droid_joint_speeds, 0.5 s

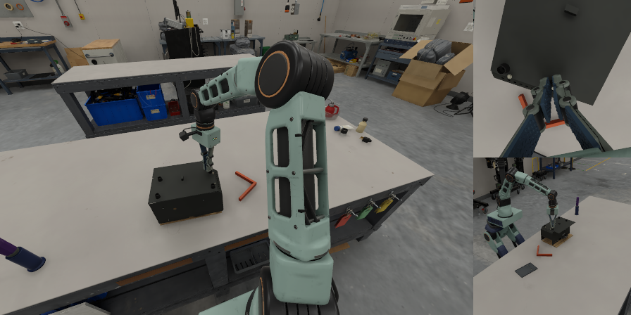R joints 23 34 37 91 -17 64 -102, 544 48 191, -4 7 -100, 87 49 0, 5. Torso joints 305. Base. Camera 0 108 691, 72 -25 -65, -32 -95 0

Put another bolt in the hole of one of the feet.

[-0.01, 0.01, -0.01, 0.00, -0.02, 0.00, 0.01, 1.00, 0.000, 0.000, 0.000, 0.000]
